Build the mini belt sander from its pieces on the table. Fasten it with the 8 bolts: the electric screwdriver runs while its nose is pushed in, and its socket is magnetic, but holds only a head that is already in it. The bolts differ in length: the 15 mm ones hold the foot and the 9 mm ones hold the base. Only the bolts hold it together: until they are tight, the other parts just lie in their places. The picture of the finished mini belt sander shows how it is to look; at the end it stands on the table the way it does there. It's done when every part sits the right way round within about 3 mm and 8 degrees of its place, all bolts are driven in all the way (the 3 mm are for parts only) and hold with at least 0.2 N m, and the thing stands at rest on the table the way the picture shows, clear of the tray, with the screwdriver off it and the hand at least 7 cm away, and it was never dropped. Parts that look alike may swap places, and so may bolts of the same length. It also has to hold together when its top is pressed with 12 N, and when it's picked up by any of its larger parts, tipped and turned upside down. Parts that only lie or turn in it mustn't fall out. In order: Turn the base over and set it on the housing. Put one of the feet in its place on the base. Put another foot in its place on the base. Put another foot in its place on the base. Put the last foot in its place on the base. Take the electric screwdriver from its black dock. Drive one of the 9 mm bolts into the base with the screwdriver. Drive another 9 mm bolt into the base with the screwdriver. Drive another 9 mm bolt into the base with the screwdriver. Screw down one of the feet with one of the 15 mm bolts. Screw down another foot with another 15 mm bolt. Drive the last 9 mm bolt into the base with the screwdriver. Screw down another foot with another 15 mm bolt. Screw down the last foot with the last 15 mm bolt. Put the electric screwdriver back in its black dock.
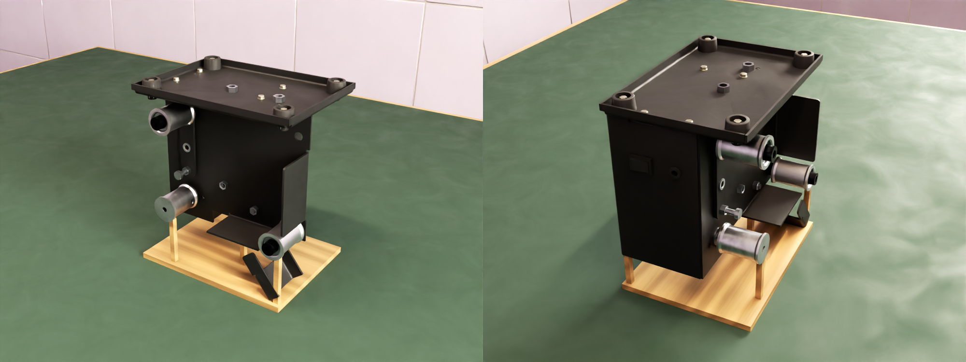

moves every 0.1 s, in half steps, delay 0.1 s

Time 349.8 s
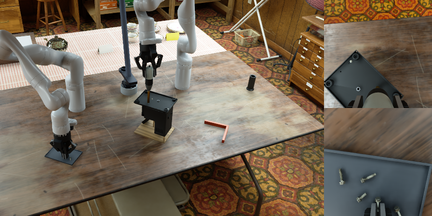C536 R398797558501600501597500478002e340672588 L491712610508595471405499468036e529629698

hold
L501512503
hold
hold
R500504500
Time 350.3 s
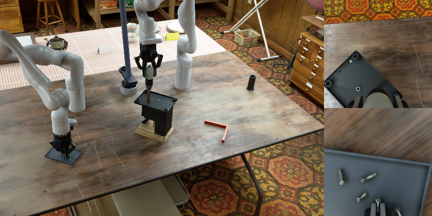C536 R398797558501600501597500478002e340672588 L492712610508595471405498468036e529629699

L500512500
hold
L500512500501500498500
hold
hold
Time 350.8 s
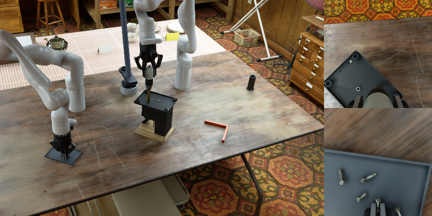C536 R398797558501600501597500478002e340672588 L491713610509595471405499468036e529629699

hold
hold
L502512501
hold
hold
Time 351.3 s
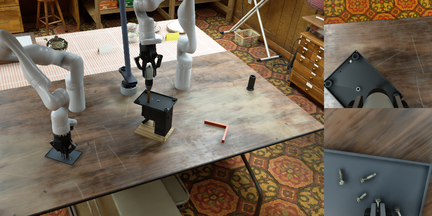C536 R398797558501600501597500478002e340672588 L491713610509595471405499468036e529629699

hold
hold
hold
hold
hold
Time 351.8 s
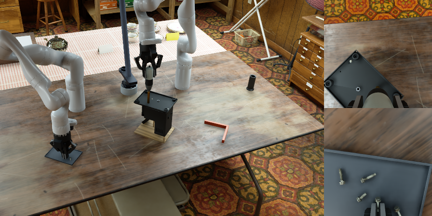C536 R398797558501600501597500478002e340672588 L491713610508595471405499468036e529629699

hold
L502512501
hold
hold
hold
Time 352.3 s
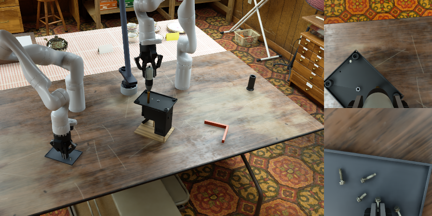C536 R398797558501600501597500478002e340672588 L491713610508595471405498468036e529629699

hold
hold
hold
hold
hold
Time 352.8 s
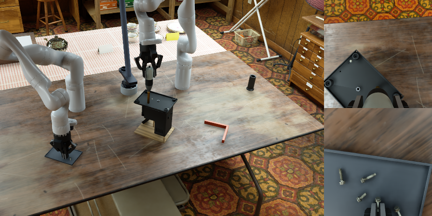C536 R398797558501600501597500478002e340672588 L492713610509595471406498467036e529629699

hold
hold
hold
hold
hold
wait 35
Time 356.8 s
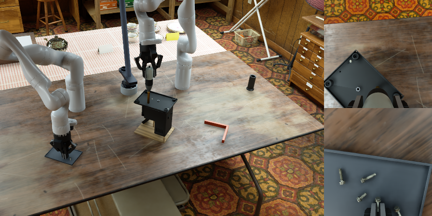C536 R398797558501600501597500478002e340672588 L491713610508595471405498468036e529629699

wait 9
R500502500 L500508500
R500496500 L500506500
R503488502501502498500 L502500501
R509478505502504497500 L502492501
R519470511505510491500 L502482501501502498500
R530464520509514489500 L501468498501504498500
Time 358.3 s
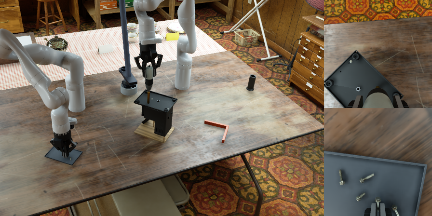C536 R399794559503600502597498476002e339670591 L491712610508595471405499468036e529629699

R542458526513520485500 L503448499501508498500
R555454533516524479500 L503440499500514500500
R562452537521530475500e471512514 L503432499500520500500
R570452540525532473500 L503430499499524502500
R573452542527532472500 L503438499500524500500
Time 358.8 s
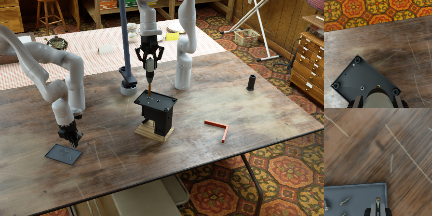C536 R412783567521597513588487454002e335670594 L492698610506595470402499480036e531628700

R575452543527532472500 L504448498500520500500
R575450543529532473500 L502464497500514500500
R577450542534530473500 L501478498500508500500
R579448543535528474500 L500490500
R577448542537528475500
